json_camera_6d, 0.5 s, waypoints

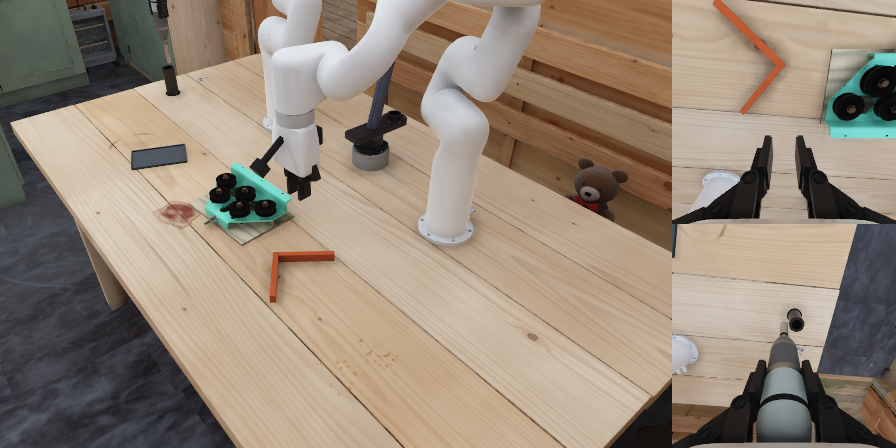R -530 -646 1670, 1 79 61, -69 -43 58, 36. L -77 -81 1157, 0 78 62, -69 -45 57, 24. Camera 810, 0 -79 -62
{"right": {"position": [-0.530, -0.646, 1.670], "rotation": [-0.722, 0.430, -0.542, -0.692, -0.433, 0.578], "gripper": 0.036}, "left": {"position": [-0.077, -0.081, 1.157], "rotation": [-0.721, 0.431, -0.542, -0.692, -0.445, 0.568], "gripper": 0.024}}

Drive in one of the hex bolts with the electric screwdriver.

{"right": {"position": [-0.484, -0.583, 1.581], "rotation": [-0.723, 0.430, -0.540, -0.689, -0.404, 0.602], "gripper": 0.000}, "left": {"position": [0.003, -0.054, 1.083], "rotation": [-0.721, 0.434, -0.540, -0.693, -0.440, 0.571], "gripper": 0.024}}
